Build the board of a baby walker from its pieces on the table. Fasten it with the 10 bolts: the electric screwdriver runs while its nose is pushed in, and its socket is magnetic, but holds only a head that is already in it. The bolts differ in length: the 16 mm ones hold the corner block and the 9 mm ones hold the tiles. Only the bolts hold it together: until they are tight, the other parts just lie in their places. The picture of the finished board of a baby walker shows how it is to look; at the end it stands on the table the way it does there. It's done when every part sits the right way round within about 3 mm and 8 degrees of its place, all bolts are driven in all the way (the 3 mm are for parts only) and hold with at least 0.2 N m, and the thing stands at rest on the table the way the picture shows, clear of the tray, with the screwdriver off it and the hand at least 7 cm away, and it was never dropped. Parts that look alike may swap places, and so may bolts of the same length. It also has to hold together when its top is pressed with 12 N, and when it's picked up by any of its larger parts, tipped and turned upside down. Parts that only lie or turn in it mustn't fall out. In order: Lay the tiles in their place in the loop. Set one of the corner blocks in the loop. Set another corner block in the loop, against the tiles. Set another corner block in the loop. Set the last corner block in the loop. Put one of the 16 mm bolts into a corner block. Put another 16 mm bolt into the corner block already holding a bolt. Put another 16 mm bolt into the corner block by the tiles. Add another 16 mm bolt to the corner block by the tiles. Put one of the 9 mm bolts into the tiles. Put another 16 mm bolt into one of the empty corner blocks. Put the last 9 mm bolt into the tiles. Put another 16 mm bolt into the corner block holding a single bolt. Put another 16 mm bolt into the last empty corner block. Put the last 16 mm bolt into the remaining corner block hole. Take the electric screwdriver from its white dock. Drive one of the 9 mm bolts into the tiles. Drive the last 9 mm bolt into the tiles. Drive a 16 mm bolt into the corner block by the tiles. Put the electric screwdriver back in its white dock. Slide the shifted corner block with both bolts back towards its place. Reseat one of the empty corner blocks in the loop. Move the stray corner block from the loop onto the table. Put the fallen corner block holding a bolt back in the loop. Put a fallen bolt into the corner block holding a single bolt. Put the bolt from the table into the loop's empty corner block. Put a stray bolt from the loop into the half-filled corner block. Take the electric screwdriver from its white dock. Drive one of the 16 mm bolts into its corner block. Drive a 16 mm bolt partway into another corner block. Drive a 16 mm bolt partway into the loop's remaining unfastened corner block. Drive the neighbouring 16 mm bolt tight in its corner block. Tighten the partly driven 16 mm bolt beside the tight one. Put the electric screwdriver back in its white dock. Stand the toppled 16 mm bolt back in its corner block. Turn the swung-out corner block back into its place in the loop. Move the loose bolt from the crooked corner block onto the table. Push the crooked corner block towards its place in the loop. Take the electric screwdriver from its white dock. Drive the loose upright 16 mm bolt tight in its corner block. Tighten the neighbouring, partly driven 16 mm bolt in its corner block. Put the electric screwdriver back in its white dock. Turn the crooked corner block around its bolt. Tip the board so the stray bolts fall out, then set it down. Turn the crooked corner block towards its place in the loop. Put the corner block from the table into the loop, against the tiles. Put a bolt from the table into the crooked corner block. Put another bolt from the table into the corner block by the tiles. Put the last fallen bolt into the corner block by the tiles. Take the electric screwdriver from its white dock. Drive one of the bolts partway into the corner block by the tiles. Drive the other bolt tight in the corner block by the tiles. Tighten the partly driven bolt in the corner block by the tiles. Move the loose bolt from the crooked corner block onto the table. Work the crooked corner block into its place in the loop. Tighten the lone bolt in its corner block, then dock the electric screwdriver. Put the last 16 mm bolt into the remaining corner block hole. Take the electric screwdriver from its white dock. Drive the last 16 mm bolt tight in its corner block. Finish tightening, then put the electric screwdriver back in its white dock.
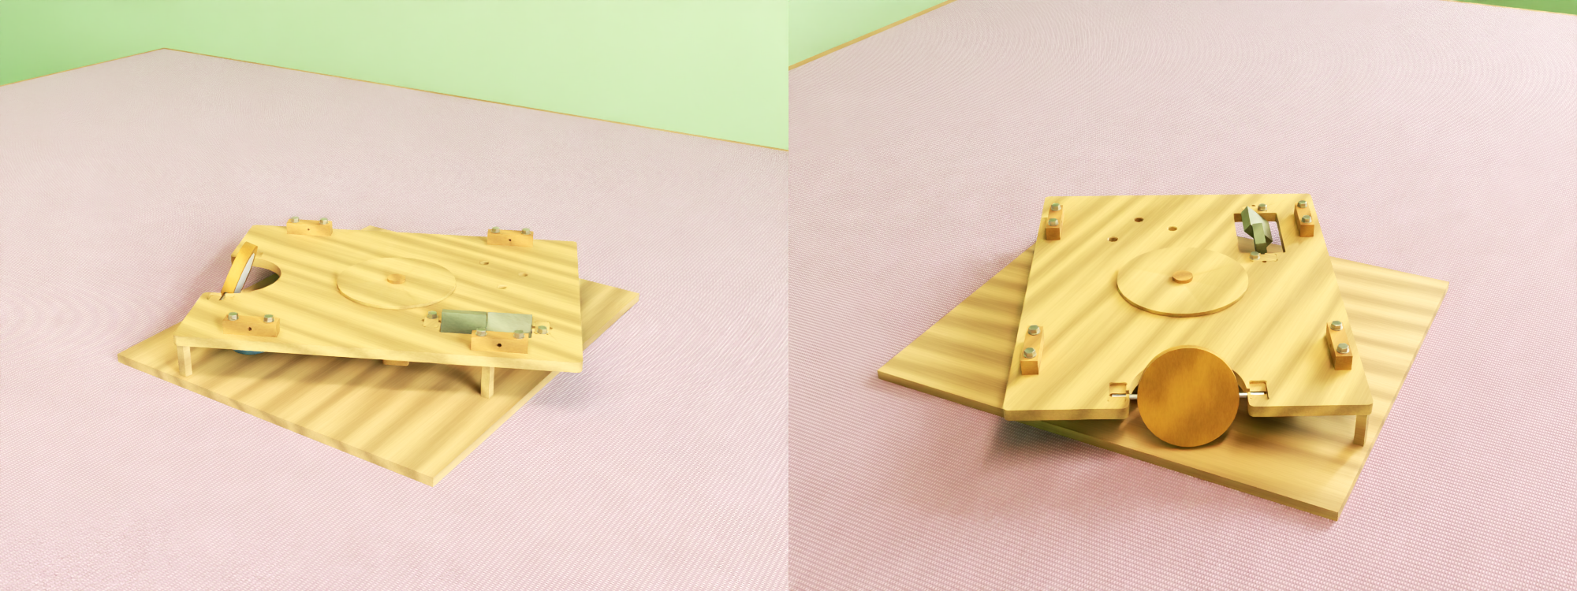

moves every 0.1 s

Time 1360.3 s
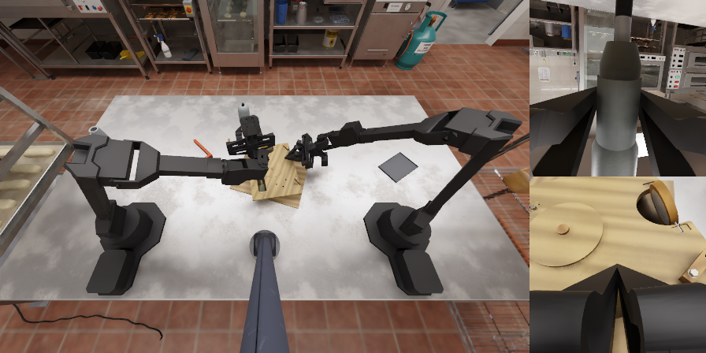C560 R521658357428569512512495599000 L482616361477518596403503476029 E500560

hold
hold
hold
hold
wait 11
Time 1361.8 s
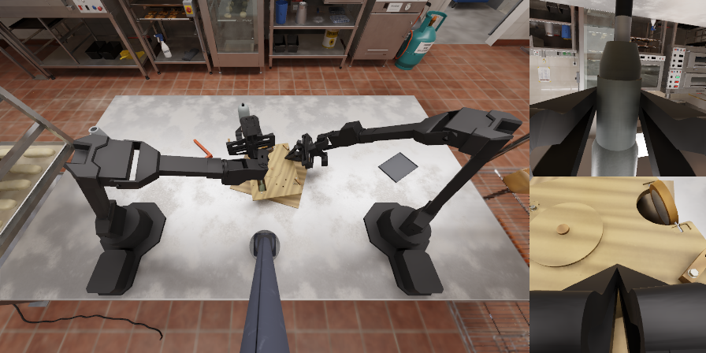C560 R521658357428569512512495599000 L482616361477518596403502476029 E500560

hold
hold
hold
hold
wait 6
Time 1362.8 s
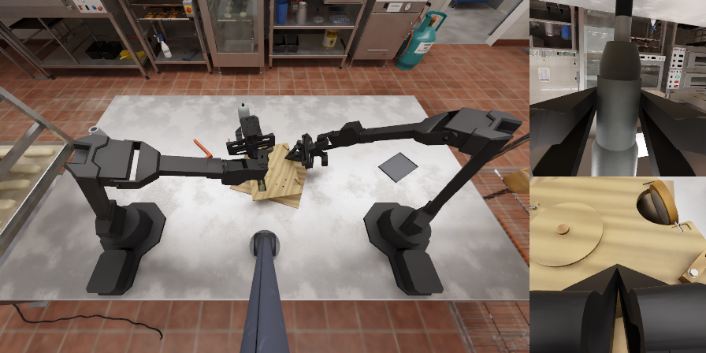C560 R521658357428569512512495599000 L482616361477518596403502476029 E500560

hold
hold
hold
hold
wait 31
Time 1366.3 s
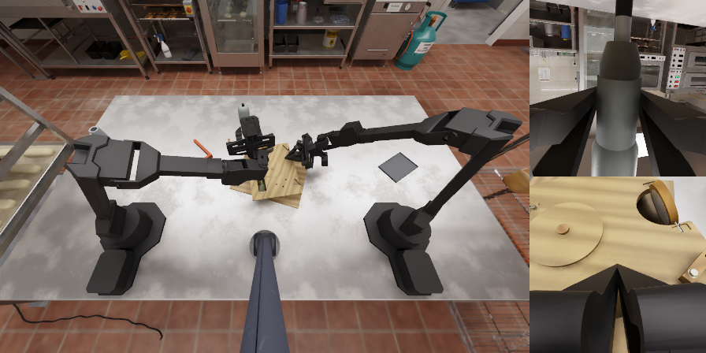C560 R521658357428569512512495599000 L482616361477518596403502476029 E500560

hold
hold
hold
hold
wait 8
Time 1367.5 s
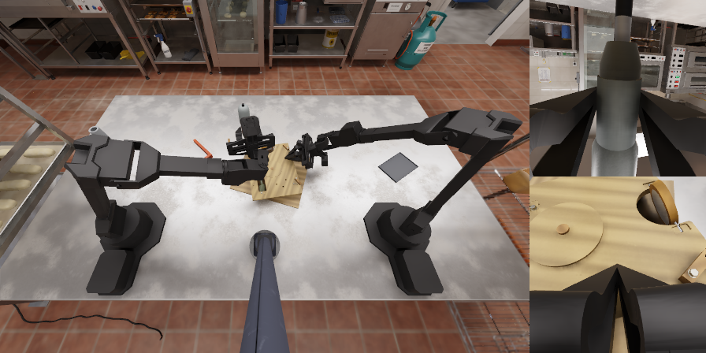C560 R521658357428569512512495599000 L482617361477518596403502476029 E500560

hold
hold
hold
hold
L501491501501499499500
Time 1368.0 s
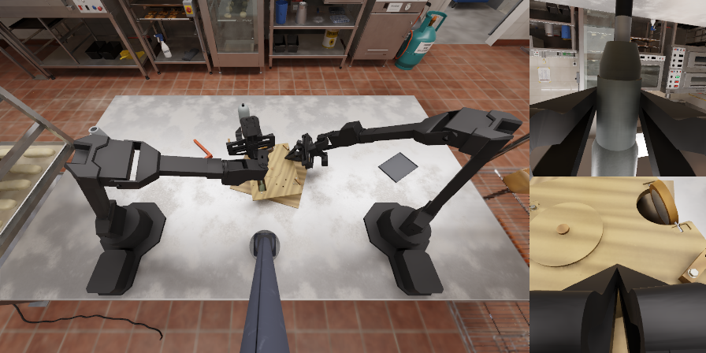C560 R521658357428569512512495599000 L482617361477518596403502476029 E500560

L500491505498495499500
L500491510495490499500
L499490513494487498500
L498490513495487497500
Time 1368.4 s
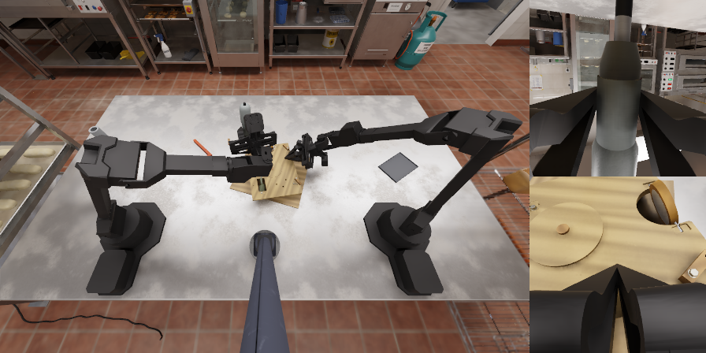C560 R521658357428569512512495599000 L482617363469522593405499469029 E500560

L498490510497490497500
L499490506498493498500
L500491503
L500492502
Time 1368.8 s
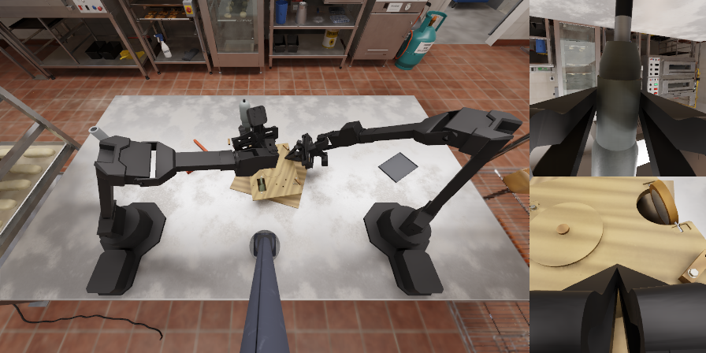C560 R521658357428569512512495599000 L482618365461527588408497460029 E500560

L500493502
L500493502
L501493502
L501494501
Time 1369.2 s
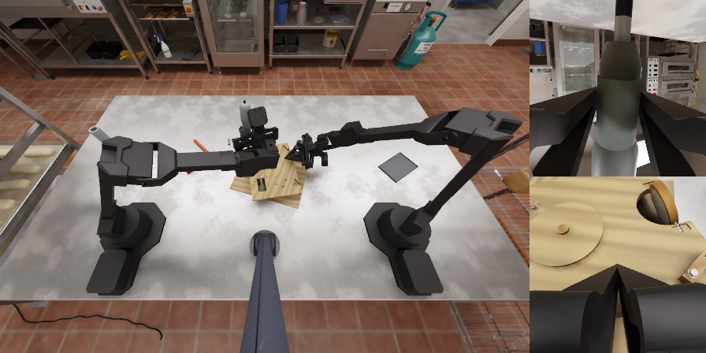C560 R521658356428569512512495599000 L482619365461527588408497460029 E500560

L501493501
L501492500502500498500
hold
L501491500
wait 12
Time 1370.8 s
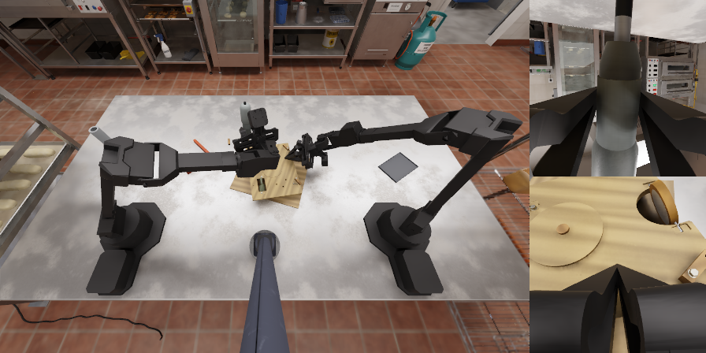C560 R521658356428569512512495599000 L482620365460527588408496460029 E500560

hold
hold
hold
hold
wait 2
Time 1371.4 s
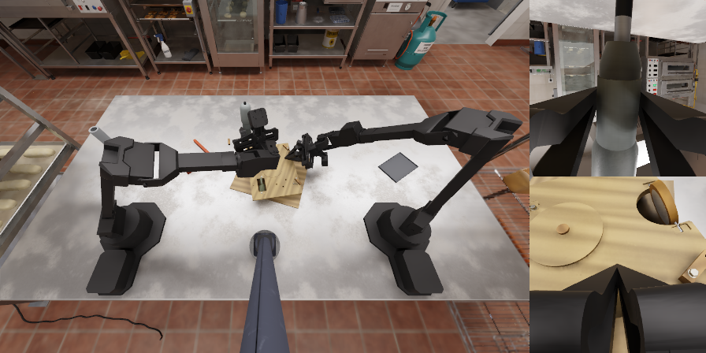C560 R521658356428569512512495599000 L482620365460527588408496460029 E500560

hold
hold
hold
hold
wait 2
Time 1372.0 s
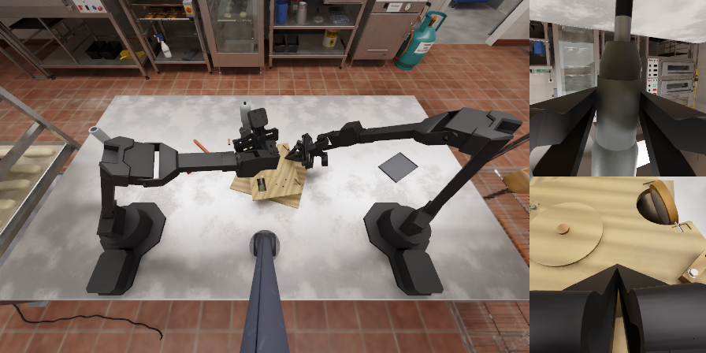C560 R521658356428569512512495599000 L482620365460527588408496460029 E500560

hold
hold
hold
hold
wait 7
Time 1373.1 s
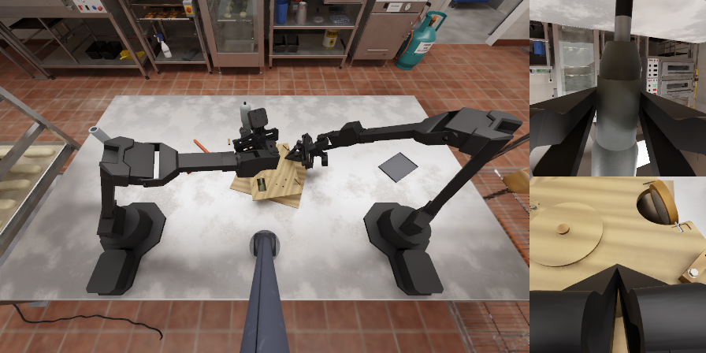C560 R521658356428569512512495599000 L482620365460527588408496460029 E500560

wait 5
L501491501
L500492502
L500493503
hold
L500494503
L500495503
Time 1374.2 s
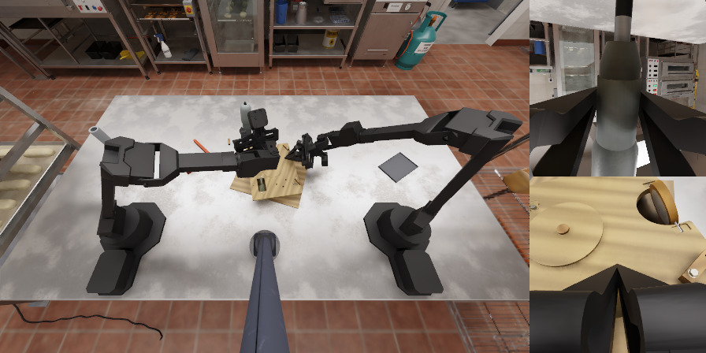C560 R521658356428569512512495599000 L482620365461527588408497460029 E500560

L500495503
hold
hold
hold
hold
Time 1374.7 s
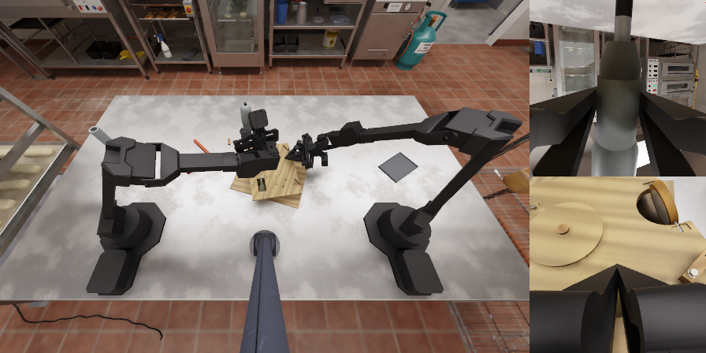C560 R521658356428569512512495599000 L482621365461527588408497460029 E500560

hold
hold
hold
hold
hold
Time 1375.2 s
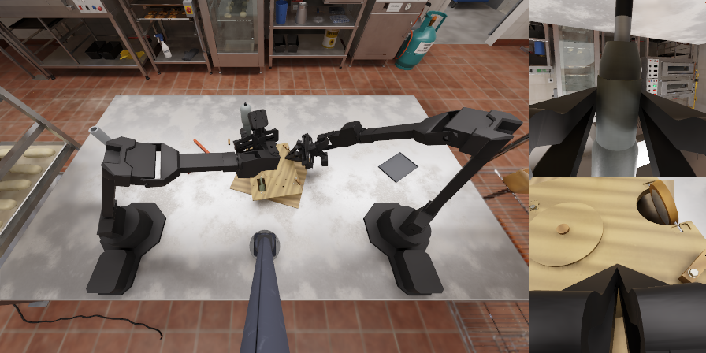C560 R521658356428569512512495599000 L482621365461527588408497460029 E500560

hold
hold
hold
hold
hold
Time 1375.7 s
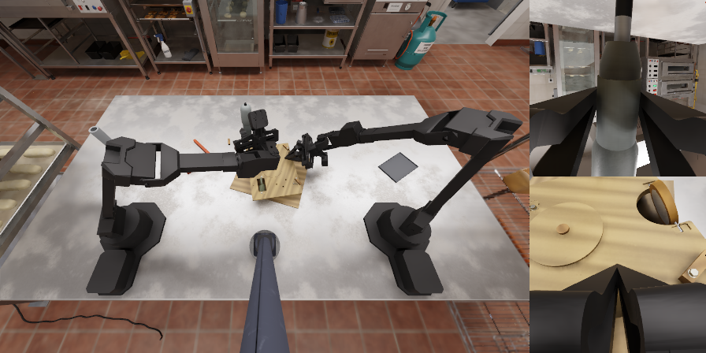C560 R521658356428569512512495599000 L482621365461527588408497460029 E500560

L499492502
hold
L499493502
hold
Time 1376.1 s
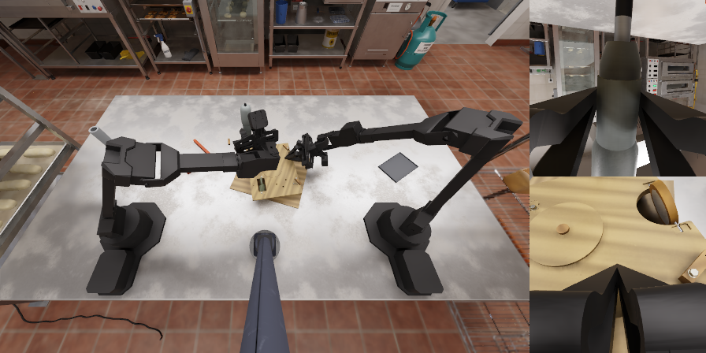C560 R521658356428569512512495599000 L482622365461527588408497460029 E500560

L500493502
L500494502
hold
L500494502
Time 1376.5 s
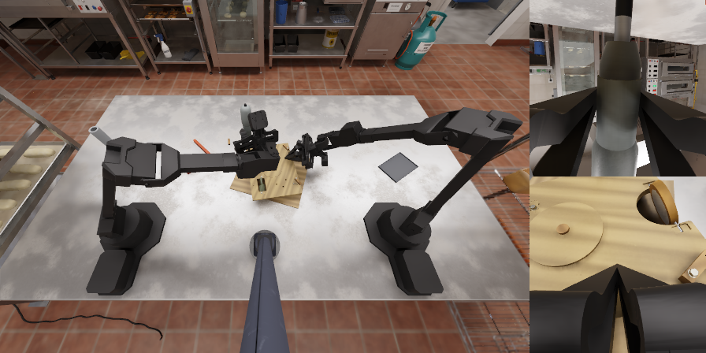C560 R521658356428569512512495599000 L482622365461527588408497460029 E500560

L500494502
L500494502
L499494502
L499494502
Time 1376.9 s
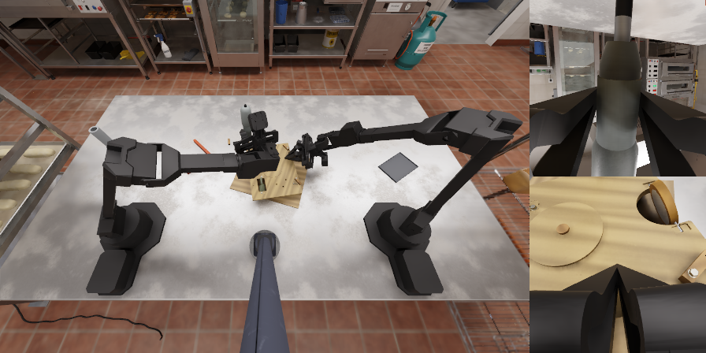C560 R521658356428569512512495599000 L482623365461527588408497460029 E500560

hold
hold
hold
hold
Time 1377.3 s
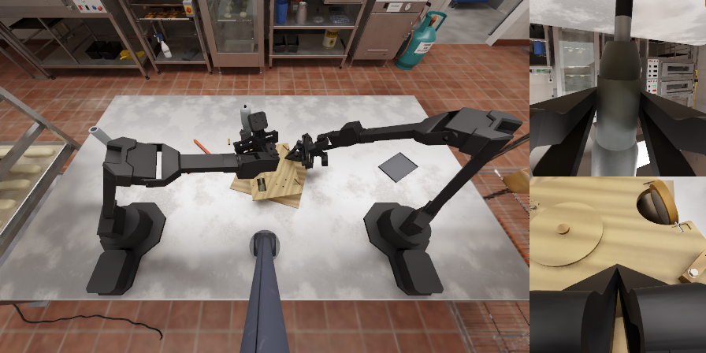C560 R521658356428569512512495599000 L482623365461527588408497460029 E500560

hold
hold
hold
hold
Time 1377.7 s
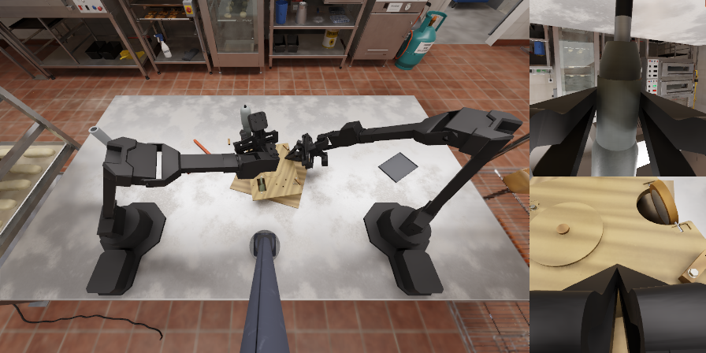C560 R521658356428569512512495599000 L482623365461527588408497460029 E500560

hold
hold
hold
hold
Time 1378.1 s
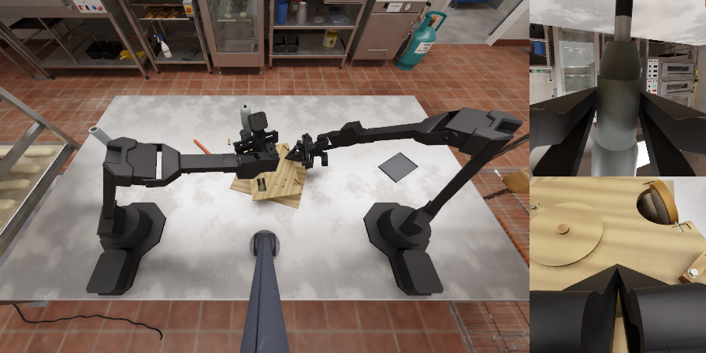C560 R521658356428569512512495599000 L482623365461527588408497460029 E500560

hold
hold
hold
hold
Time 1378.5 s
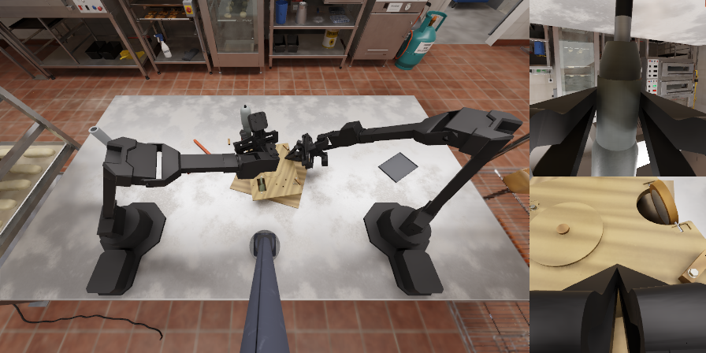C560 R521658356428569512512495599000 L482623365461527588408497460029 E500560

hold
hold
hold
hold
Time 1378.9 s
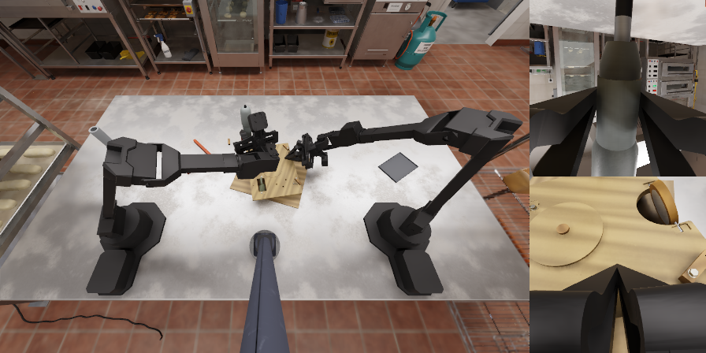C560 R521658356428569512512495599000 L482623365461527588408497460029 E500560

hold
hold
hold
hold
